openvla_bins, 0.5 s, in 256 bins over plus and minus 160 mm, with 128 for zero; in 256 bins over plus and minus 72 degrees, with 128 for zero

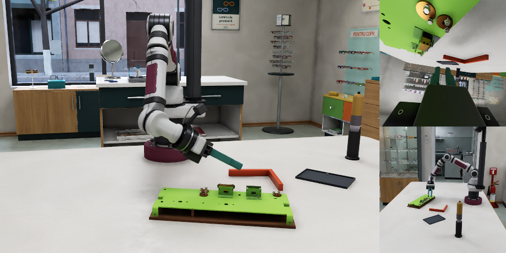R 116 96 997, 82 44 36, -33 -13 93, 13. Camera 385, 1 -98 -20

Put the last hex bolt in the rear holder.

209 124 167 109 74 138 93
